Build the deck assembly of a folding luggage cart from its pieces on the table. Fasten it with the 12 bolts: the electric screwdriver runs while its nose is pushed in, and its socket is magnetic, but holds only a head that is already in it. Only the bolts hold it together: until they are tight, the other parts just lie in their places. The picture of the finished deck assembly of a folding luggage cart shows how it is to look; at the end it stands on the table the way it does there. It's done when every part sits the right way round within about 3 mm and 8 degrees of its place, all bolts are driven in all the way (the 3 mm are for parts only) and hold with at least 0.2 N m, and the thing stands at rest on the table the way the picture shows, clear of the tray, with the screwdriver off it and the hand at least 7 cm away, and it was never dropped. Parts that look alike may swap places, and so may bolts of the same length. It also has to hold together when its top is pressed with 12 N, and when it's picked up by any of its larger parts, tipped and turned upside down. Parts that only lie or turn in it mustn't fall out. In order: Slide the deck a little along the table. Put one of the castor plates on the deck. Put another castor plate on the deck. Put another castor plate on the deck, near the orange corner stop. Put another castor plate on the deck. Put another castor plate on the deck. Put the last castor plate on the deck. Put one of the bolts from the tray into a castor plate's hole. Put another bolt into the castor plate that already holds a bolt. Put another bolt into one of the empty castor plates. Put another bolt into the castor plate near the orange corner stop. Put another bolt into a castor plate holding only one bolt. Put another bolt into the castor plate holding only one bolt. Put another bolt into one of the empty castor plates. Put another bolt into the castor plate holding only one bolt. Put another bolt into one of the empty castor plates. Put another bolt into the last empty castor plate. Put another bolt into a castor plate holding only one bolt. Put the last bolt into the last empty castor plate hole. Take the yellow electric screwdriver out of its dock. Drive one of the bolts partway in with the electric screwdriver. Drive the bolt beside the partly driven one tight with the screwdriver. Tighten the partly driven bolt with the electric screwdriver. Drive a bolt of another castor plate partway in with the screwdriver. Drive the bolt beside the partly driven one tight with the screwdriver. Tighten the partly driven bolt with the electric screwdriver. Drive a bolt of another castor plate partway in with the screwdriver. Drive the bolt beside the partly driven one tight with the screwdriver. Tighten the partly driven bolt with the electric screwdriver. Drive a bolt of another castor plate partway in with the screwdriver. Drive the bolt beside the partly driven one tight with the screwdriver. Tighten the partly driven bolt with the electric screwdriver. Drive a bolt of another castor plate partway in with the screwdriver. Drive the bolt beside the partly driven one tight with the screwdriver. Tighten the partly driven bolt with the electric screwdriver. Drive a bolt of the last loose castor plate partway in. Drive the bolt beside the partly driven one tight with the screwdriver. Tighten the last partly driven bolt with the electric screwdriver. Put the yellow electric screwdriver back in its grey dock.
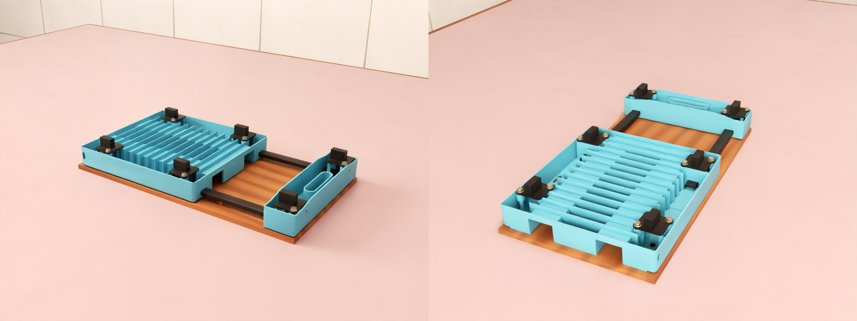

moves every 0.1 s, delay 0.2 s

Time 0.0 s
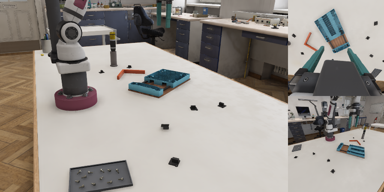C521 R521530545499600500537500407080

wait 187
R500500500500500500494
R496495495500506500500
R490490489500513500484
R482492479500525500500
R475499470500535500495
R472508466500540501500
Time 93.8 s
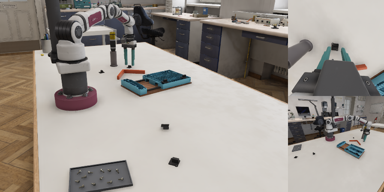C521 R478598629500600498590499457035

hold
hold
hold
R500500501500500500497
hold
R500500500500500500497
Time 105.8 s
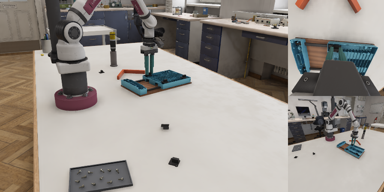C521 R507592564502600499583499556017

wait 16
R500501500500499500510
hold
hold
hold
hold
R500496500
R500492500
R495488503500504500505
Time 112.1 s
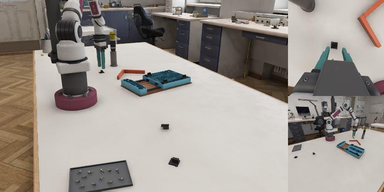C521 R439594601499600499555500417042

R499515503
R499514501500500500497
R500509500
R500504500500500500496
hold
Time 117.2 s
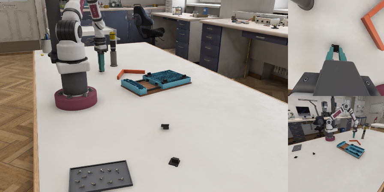C521 R440596601499600499558500418017

R526489460499464499500
R526491460499464499500
R526492460499464499500
R525493460498465499500
R525494461498466499500
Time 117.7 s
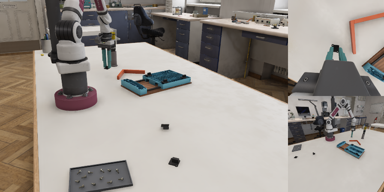C521 R450589586500600500590500455017

R526496461498467499500
R526498462499469499500
R526500462499470499500
R526500462498470499500
R522503467498474499500
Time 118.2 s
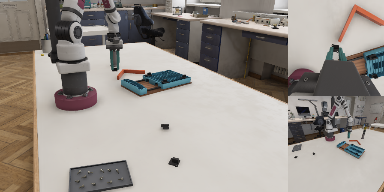C521 R465586564500600500598500520017

R516507476499481499500
R509507486499489499500
hold
hold
R501500500
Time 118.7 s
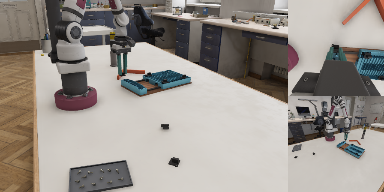C521 R474588550501600500583499556017

hold
hold
hold
hold
hold
hold
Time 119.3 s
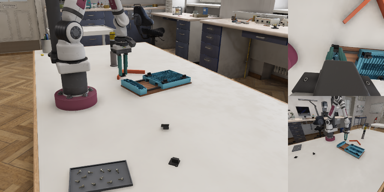C521 R474588550501600499582499557017

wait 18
R500500499
R504501493
R509503487
R509506487
R507508489
R504506494
hold
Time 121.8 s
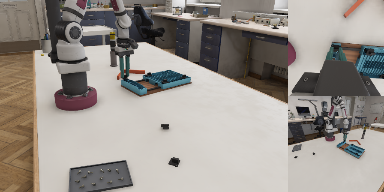C521 R477590545501600500582499557017

hold
R500500500
hold
hold
hold
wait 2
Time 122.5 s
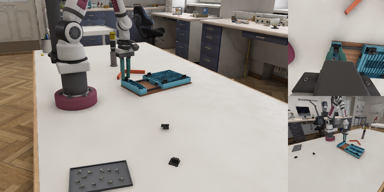C521 R478591544501600499582499557017

hold
R500501500
hold
R500502500
hold
R500501500
R501501500
hold
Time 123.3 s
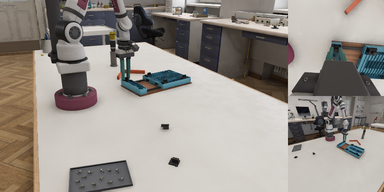C521 R478592544501600499582499557017

R500501499
hold
hold
R500501500
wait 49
R500501500500500500510
hold
hold
hold
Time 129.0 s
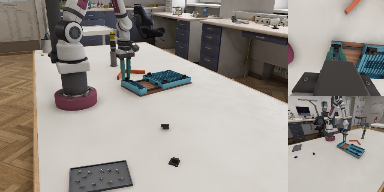C521 R478592544501600499582499557017

R500499500
R500495500
R500490498
R502487492500503500500
R505487482500506500503
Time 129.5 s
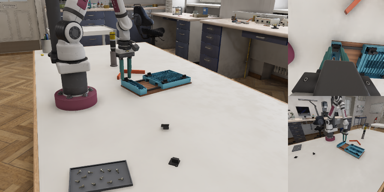C521 R478591544501600499582499557027

R510492467500511500500
R514498454499515500505
R516500447499517500500
R516500446499517500500
R516499445498517500500
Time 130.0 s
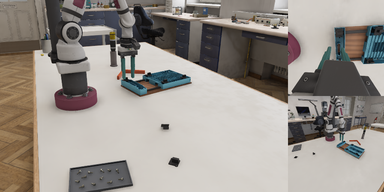C521 R483586529501600500591499542032

R515499445498517500504
R515500445498517500500
R515501445497517500500
R515501446497516500500
R516501446497515499504
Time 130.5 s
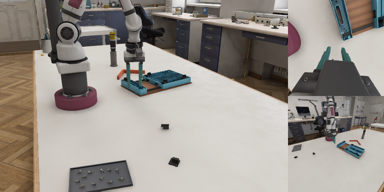C521 R491586501500600501599500512036

R516501446498514499500
R516501446498512500500
R515502445498511500500
R515503445497511500500
R515502445497510500500
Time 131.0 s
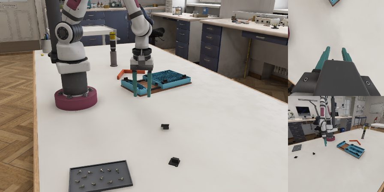C521 R499587473500600501599500487040

R515502446498508500505
R515501446498507500500
R515501446498506500500
R515502446498505500497
R515503445498504500500
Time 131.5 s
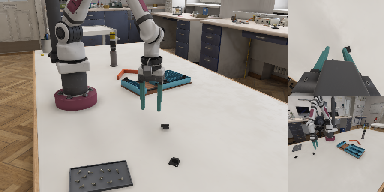C521 R506587448500600500596500473045

R515503445498504500500
R515503446499504500500
R515503446499504499500
R515504446498504499500
R515504446498503500500
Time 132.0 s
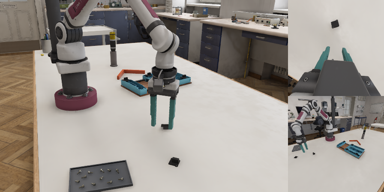C521 R514589417499600500594501465042

R515505450498503500500
R511510464
R507513479499501499500
R504510490499501499500
hold
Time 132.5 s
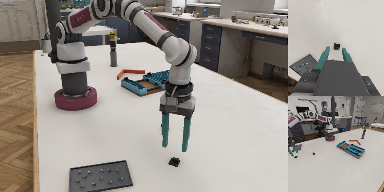C521 R520592394499600500592501461042

R501501499
hold
hold
hold
hold
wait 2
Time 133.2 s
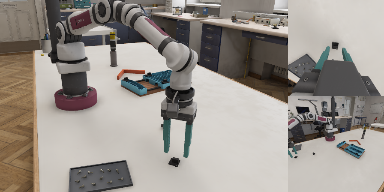C521 R521594393500600499592500460042

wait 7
R500502500500500500497
R500508500
R499514501
R499515501500501500497
R500512500
R500506500500500500497
hold
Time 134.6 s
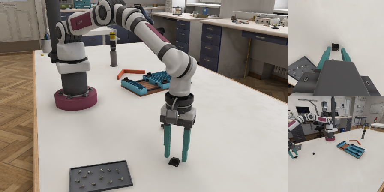C521 R521598393500600499591500459036

R500500500500500500497
hold
R500500500500500500497
hold
R500500500499500500497
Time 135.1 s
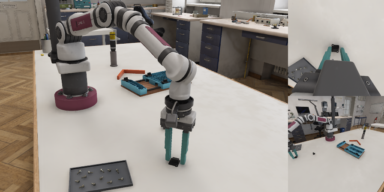C521 R521600393500600499591500459030

hold
R500500500500500500497
hold
R500500500500500500497
hold
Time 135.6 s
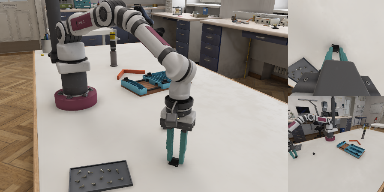C521 R521600393500600498591500459021

R500499500500500500497
hold
R500500500500500500497
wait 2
R500500500500500500497
hold
